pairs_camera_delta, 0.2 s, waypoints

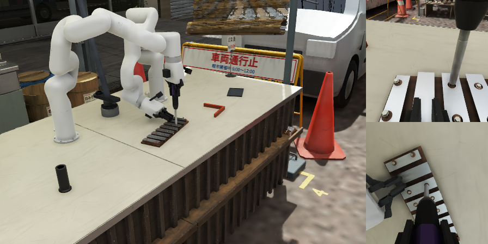R -40 -151 1696, 4 91 41, 64 29 -71, 28. L -80 -29 1819, 86 47 -20, -40 38 -83, 13. Camera 757, -3 -91 -41

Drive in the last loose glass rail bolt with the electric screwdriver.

R: position x=+0 y=+0 z=+0 grip=-28 | L: position x=+0 y=+6 z=+4 rotation rx=+0.5 ry=-0.2 rz=+1.0 grip=+1
